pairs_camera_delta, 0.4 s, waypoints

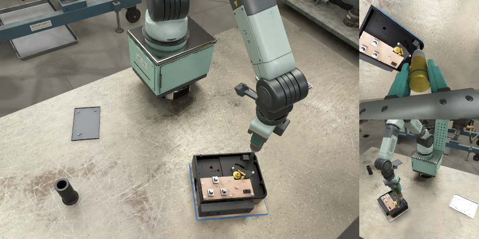R 217 42 721, 9 45 89, 60 -74 32, 34. Camera 829, 8 -60 -80

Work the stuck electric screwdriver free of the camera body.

position x=-3 y=+1 z=+0 rotation rx=+2.2 ry=+1.2 rz=-0.5 grip=-34
